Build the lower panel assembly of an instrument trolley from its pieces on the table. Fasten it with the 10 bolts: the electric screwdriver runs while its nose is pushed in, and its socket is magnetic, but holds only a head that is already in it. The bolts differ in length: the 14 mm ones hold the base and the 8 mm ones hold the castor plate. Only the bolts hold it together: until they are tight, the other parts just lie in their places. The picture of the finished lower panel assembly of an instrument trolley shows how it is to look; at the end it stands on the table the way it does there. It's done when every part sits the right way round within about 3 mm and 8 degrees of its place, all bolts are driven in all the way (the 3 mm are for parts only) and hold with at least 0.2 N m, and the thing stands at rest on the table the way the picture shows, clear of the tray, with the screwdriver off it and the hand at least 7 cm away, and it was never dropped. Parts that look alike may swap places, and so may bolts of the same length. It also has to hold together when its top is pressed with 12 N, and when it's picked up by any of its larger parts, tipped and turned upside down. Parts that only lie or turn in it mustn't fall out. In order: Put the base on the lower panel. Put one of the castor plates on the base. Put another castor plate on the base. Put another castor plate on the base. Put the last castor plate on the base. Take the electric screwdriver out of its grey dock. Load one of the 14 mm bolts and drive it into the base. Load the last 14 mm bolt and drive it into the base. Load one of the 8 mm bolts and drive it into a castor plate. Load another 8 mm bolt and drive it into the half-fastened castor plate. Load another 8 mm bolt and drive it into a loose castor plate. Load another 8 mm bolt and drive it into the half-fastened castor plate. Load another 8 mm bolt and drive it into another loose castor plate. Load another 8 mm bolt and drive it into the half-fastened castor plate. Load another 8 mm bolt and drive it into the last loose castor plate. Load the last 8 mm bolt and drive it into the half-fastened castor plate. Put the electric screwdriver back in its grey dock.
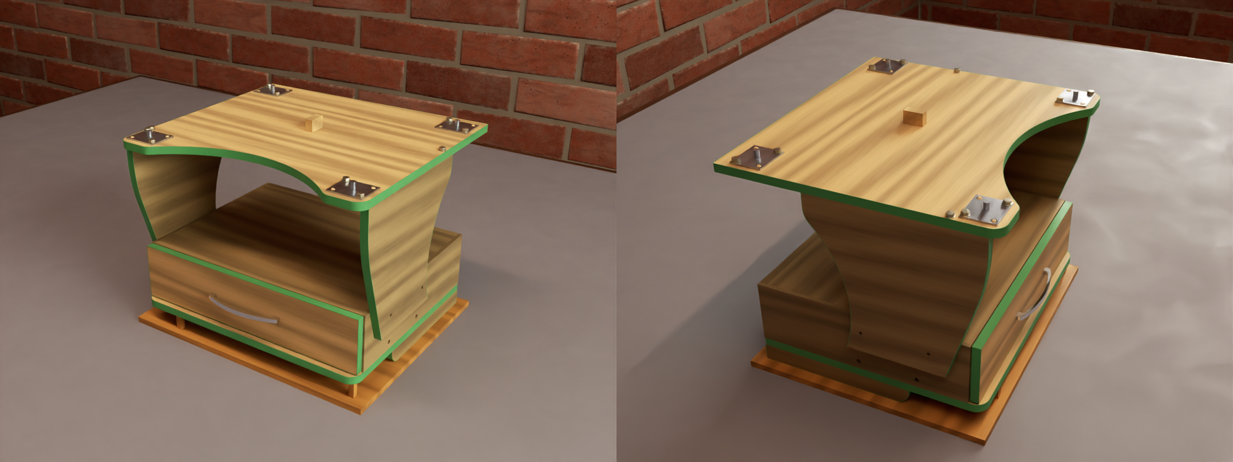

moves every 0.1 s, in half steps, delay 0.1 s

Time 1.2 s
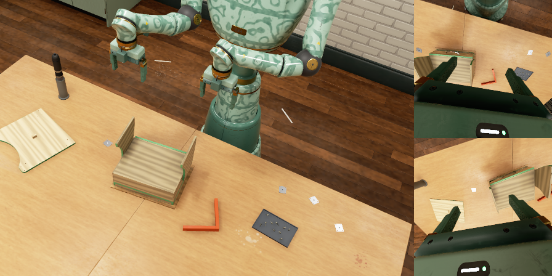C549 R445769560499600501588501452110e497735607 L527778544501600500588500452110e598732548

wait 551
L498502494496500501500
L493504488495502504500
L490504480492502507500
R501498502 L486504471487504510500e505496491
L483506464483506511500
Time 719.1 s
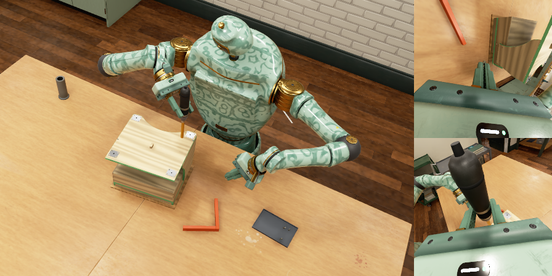C549 R498762508553545429420501440031e424778585 L536822494437575522443436552002e640787503

L427440531451556558500
L425440529448554561500
L424440531445548561500e468520485
L424442531441542562500
L429446531444536560500
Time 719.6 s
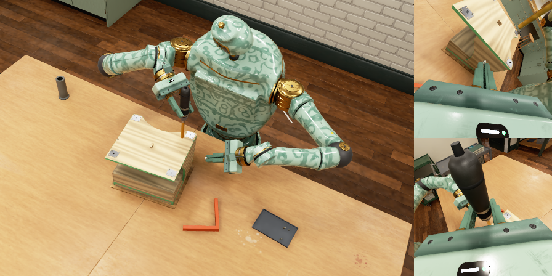C549 R498761507553545429420501440031e425778585 L517807503417548529508459591002e633792499

L439454526450528552500
L446464521461518540500
L451478518477510525500
L458490516489504512500
L463496515
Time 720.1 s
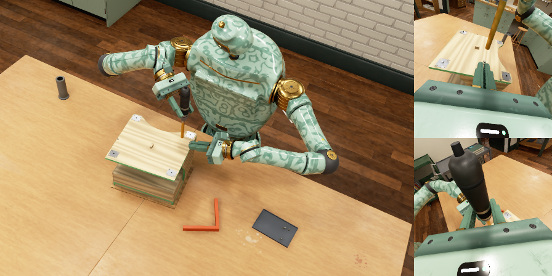C549 R498762508553545429420501440031e425778585 L502798509410528533534500594002e622798495

L471496514
L481496512
L490498508
hold
hold
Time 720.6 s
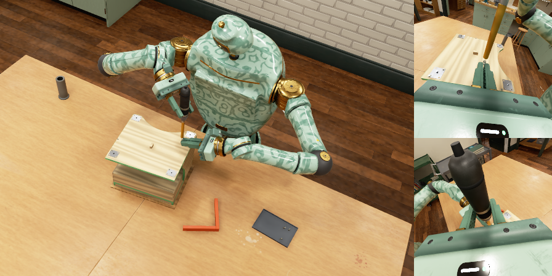C549 R498762508553545429420501440031e425778585 L496798511410527533534501594002e616798493

hold
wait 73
R500498503499504499500
R500500500499508499500
R500502500500516500500
R497506500501530501500
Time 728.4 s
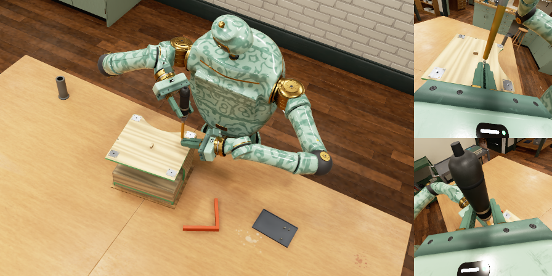C549 R498762507551545426417501444031e424778585 L496798511409527532534501594002e616798493

R497508500500538500500
R497506503500534500500
R499504501500524500500
R499500501500516500500
R499500501500514500500
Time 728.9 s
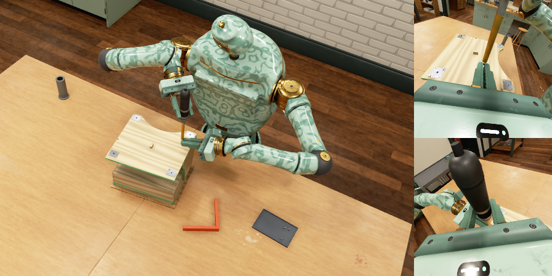C549 R497764507529545416405501468031e426772585 L496798511409527533534501594002e616798493

R500500503500514500500
R501502501500514500500
R500502500500512500500
R500498503500498500500
R500496503500494500500
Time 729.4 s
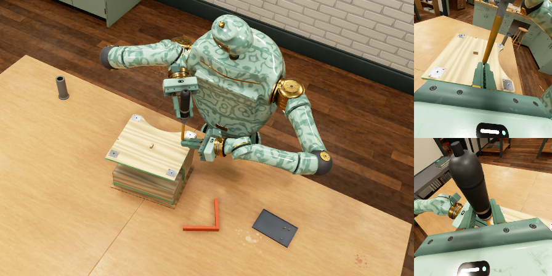C549 R497764507520545413402501478031e427768584 L497798511410528533534501594002e616798493

hold
hold
hold
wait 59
R501498501 L501500501500500500508
hold
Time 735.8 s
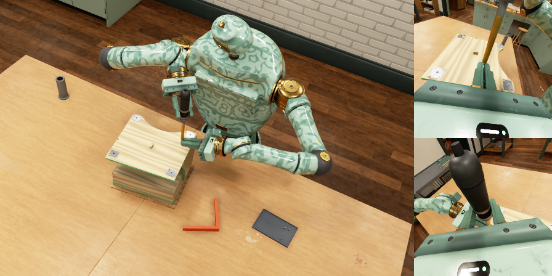C549 R497764507522545413403501476031e427769585 L496798511410528532534501594002e616798493

hold
hold
hold
hold
L501498501
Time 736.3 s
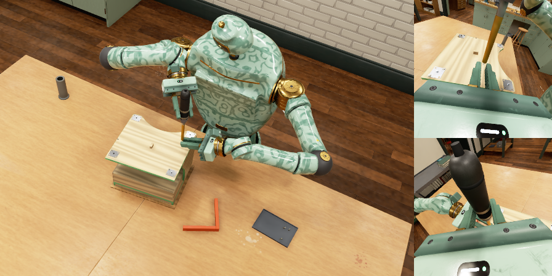C549 R497764507522545414403501476031e427769584 L496798511410528533534501594010e616798493

L507496498
L517494496
L532490491
L547486486
L556494480503500494500
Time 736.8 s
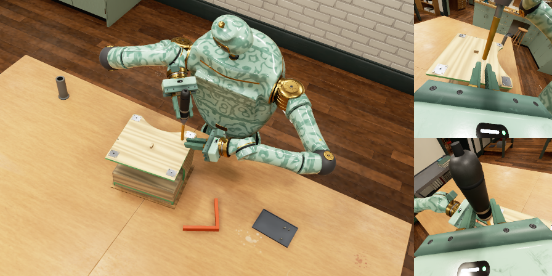C549 R497764507522545413403501476031e427769584 L501797509409528532534501594010e619798494

L558506480505498486500
R496498504 L568526472510494474500
R488500513 L580542465514490464500
R470502530 L587550460515488457500
R451506545 L591552459515486454500
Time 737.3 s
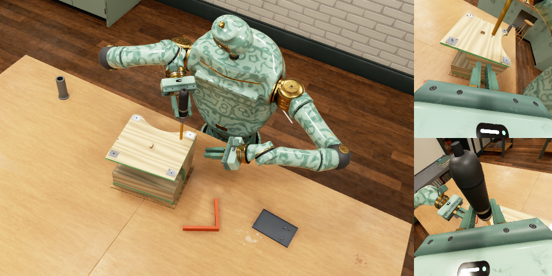C549 R495765508522545414403501476031e426770586 L519802502415543530528487595010e633795499

R438508557500498500500 L590552460515484454500
R431506564 L590552460513482453500
R427508566501496501500 L590554460512480454500
R425510565 L593554457509478454500
R427510563500498500500 L596554457508476453500
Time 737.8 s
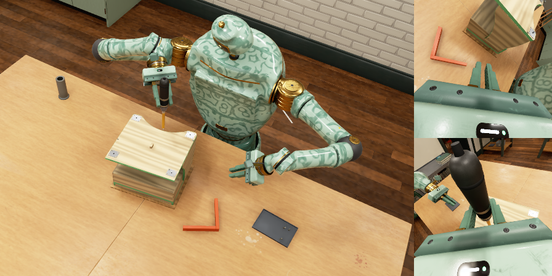C549 R478767524524545414403501474031e416777605 L543816491434570525503469595010e643790505

R425510565500498500500 L600552455506474454500e521484516
R504498498500500500500 L497496503499502501500
hold
hold
hold
